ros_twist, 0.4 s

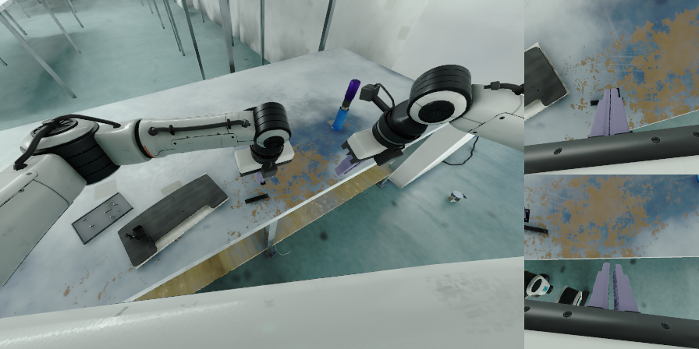R 414 -261 148, 25 7 -97, 25 -97 0, 8. L 450 -32 89, 25 6 -97, 24 -97 0, 0. Base. Head -6 54. Camera 143 -7 532, 58 -6 -81, -10 -99 0

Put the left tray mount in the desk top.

right_twist: {linear: {x: -0.011, y: -0.016, z: -0.001}, angular: {x: 0.00, y: -0.01, z: -0.03}}
right_gripper: {position: 0.009}
left_twist: {linear: {x: -0.002, y: -0.018, z: 0.000}, angular: {x: -0.01, y: 0.00, z: -0.02}}
left_gripper: {position: 0.000}
cmd_vel: {linear: {x: 0.000, y: 0.000}, angular: {z: 0.562}}
head: {pan: 0.00, tilt: 0.00}
